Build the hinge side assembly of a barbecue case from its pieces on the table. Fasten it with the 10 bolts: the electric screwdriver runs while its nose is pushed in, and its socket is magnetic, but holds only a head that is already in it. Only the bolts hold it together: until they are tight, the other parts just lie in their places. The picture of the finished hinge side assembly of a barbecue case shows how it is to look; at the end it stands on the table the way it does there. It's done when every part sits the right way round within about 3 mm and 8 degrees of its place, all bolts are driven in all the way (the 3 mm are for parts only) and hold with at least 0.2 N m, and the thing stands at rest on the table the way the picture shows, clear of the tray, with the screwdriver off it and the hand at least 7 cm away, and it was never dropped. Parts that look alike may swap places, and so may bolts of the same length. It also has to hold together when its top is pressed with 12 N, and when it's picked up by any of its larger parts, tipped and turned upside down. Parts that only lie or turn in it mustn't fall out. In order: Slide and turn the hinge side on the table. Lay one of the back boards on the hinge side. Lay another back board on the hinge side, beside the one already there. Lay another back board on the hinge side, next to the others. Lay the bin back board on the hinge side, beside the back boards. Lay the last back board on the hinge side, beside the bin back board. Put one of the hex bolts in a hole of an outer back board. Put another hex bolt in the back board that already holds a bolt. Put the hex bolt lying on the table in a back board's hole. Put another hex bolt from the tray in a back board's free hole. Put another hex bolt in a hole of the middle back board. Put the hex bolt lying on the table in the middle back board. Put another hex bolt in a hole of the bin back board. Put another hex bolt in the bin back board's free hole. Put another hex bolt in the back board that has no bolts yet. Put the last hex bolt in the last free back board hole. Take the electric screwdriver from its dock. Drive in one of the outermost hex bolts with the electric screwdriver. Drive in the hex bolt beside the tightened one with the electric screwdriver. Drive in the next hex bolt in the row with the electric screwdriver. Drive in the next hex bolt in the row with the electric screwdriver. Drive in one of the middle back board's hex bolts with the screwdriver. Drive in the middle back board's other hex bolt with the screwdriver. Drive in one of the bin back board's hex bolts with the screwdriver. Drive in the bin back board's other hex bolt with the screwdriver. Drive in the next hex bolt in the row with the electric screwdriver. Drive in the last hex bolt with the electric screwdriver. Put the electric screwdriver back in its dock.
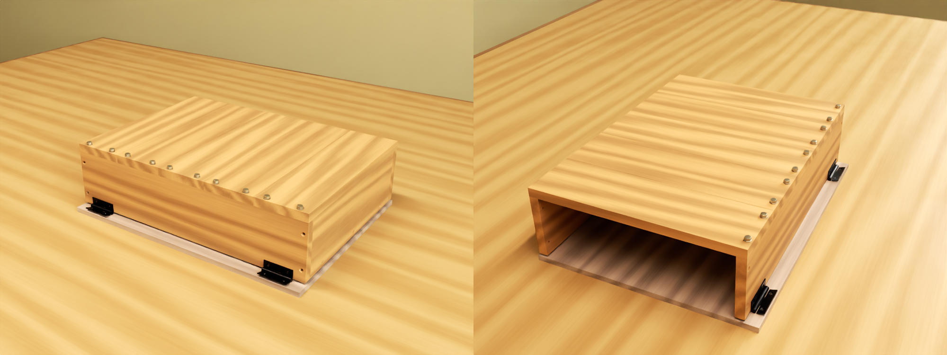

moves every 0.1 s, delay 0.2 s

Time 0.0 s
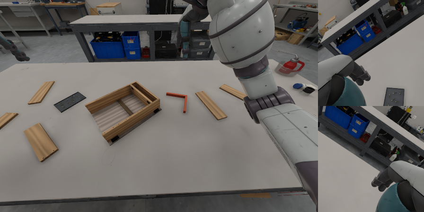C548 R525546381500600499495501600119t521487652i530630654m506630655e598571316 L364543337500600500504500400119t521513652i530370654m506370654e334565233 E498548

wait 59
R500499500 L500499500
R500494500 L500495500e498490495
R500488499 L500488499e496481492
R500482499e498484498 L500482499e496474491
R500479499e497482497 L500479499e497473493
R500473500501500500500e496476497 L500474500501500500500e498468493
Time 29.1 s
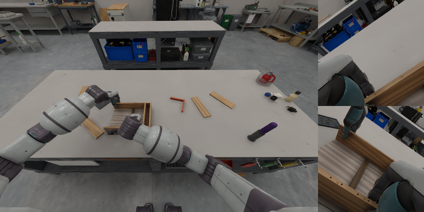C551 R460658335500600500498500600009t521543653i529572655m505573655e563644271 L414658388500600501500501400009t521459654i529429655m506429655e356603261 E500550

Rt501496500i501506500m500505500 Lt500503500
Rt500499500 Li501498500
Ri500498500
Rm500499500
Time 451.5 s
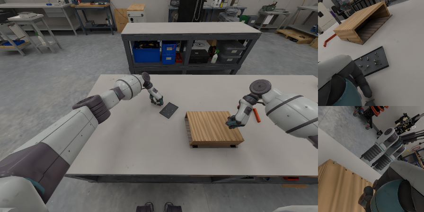C551 R601642335462591515460499408000t547577628i530553581m507550580e656589247 L493673402503600498409503542001t524457633i527426636m509446593e423592322 E500550

L510490498495492512500m500500497
L512491498494491514500t500501500i500499500m500500499
L513493498494490515500t500500501i500499501m500500502
L512494497495488515500
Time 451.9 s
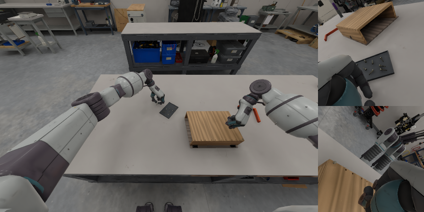C550 R601642335462591515460499408000t547577628i530553581m507550580e656589248 L495668401490599492406494534000t524455632i527429635m509446591e427588324 E500550

L511495496497487515500
L511495497498487515500
L512496496499487514500e510488506
L511496497500486513500
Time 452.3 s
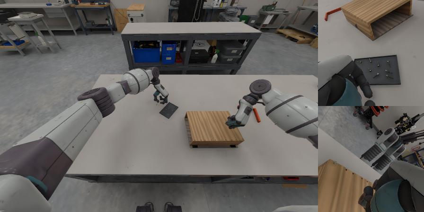C551 R601642335462591515460499408000t547577628i530553581m507550580e655589247 L499666399472594482405475518000t524456633i527427636m509446593e433584327 E500550

L510496497502485513500
L510497496502484512500
L510496497503484511500
L509497497504484510500
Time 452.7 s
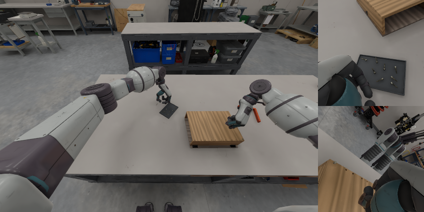C551 R601642335462591515460499408000t547577628i530553581m507550580e656589247 L503664397459588475410457499000t524456633i527427636m509446593e435580329 E500550

L510498497505484510500
L509498496506483509500
L509497496506483508500
L507498497506483507500e497493502
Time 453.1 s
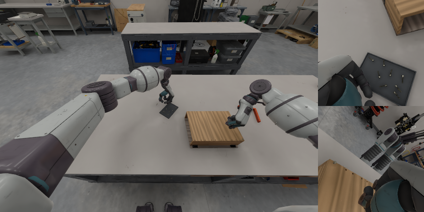C551 R601642335462591515460499408000t547577628i530553581m507550580e656589247 L507662396452582469421444473000t524456633i527427636m509446593e436578330 E500550

L508498497507483506500
L508498497508483506500
L508499496508483505500
L508499497508483504500
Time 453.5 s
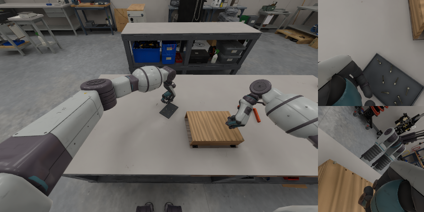C551 R601642335462591515460499408000t547577628i530553581m507550580e656589247 L510661394452581465434441453000t524456633i527427636m509446593e435575330 E500550

L507499497508483504500
L506498497509483503500
L506498496509483502500e496496501
L506499496509482502500
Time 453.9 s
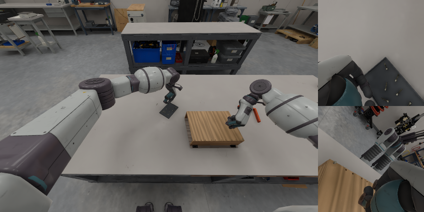C551 R601642335462591515460499408000t547577628i530553581m507550580e656589247 L513661393456582463452444432000t524456633i527427636m509446593e434575330 E500550

L506499496509482501500
L506500496509483501500
L506499497510483500500
L506499496510483500500
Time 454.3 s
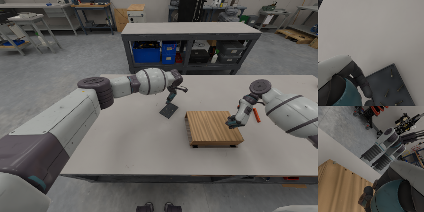C551 R601642335462591515460499408000t547577628i530553581m507550580e655589248 L516661392464586464473453416000t524456633i527427636m509446593e433575330 E500550

L505500495510483500500
L506500496510484499500e500502500
L505501496510484499500
L505501496510483498500
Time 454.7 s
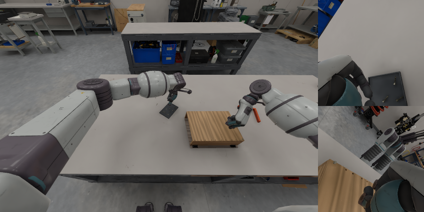C551 R601642335462591515460499408000t547577628i530553581m507550580e656589248 L519661390472591469495466406000t524456633i527427636m509446593e432576330 E500550

L505501495510483498500
L505501496511484498500
L505501495511484498500
L505501495511484497500e504507498
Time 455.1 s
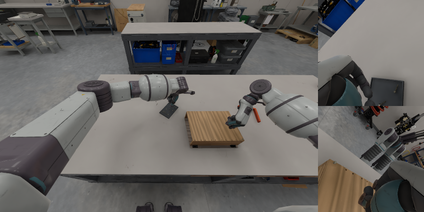C551 R601641335462591515460499408000t547577628i530553581m507550580e656589247 L521661389482595477517479404000t524456633i527427636m509446593e432579329 E500550

L505501495511484497500
L505502496511484497500
L505503495510484496500
L505503495510485496500
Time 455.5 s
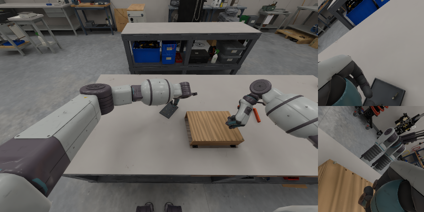C551 R601641335462591515460499408000t547577628i530553581m507550580e656589247 L523661388490599489538493408000t524456633i527427636m509446593e434583328 E500550

L504502496510487497500
L504502497508490498500e507506498
L503501498505494499500
L501501499502497500500
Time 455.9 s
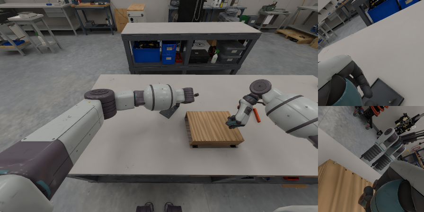C551 R601642335462591515460499408000t547577628i530553581m507550580e656589247 L525662387497600502556503417000t524456633i527427636m509446593e436587326 E500550

hold
hold
hold
hold
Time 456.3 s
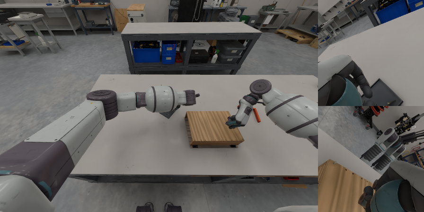C551 R601641335462591515460499408000t547577628i530553581m507550580e656589247 L526663386497600504559505420000t524456633i527427636m509446593e437587326 E500550

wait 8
L502503501499500499500
L505507504497501498500
L509512507494502496500
L512516510493503495500
L512517509494502495500
